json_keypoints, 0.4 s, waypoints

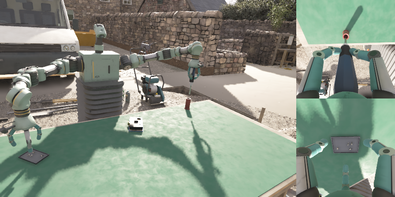R 577 -515 89, 0 0 -100, -99 -14 0, 100, tips 0 -58 147, 50 29 147, -50 29 147. L 386 652 276, 0 0 -100, 47 -88 0, 26, tips 0 19 143, 18 -11 144, -20 -12 145. Base. Camera 1522 -455 650, -80 49 -35, 50 86 7
{"right": {"points": [576.6, -515.6, 209.5, 635.8, -506.7, 89.4, 517.2, -523.5, 89.5], "thumb": [0.0, -57.8, 146.7], "index": [50.1, 29.1, 146.5], "middle": [-50.1, 29.0, 146.5]}, "left": {"points": [386.1, 652.2, 396.0, 397.1, 631.7, 276.0, 375.3, 672.6, 276.0], "thumb": [0.0, 19.1, 143.4], "index": [17.9, -10.6, 144.3], "middle": [-20.3, -11.9, 145.4]}, "base": [0.0, 0.0, 0.000]}

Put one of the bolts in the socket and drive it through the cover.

{"right": {"points": [580.2, -512.3, 207.4, 639.6, -502.5, 87.5, 521.3, -522.7, 87.3], "thumb": [0.0, -58.2, 146.1], "index": [50.3, 29.5, 146.5], "middle": [-50.3, 29.4, 146.6]}, "left": {"points": [385.3, 651.6, 397.7, 393.0, 637.6, 277.7, 378.0, 665.6, 277.7], "thumb": [0.0, -4.7, 128.6], "index": [-16.9, 6.7, 117.3], "middle": [17.7, 7.3, 115.4]}, "base": [0.0, 0.1, 0.000]}
